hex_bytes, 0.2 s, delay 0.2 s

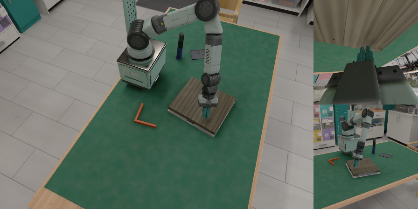R 273 1025 618, 0 91 -42, 100 0 -2, 6. Camera 1108, 0 83 56, 100 0 0

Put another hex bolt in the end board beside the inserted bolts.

7F780080B800800800FFC
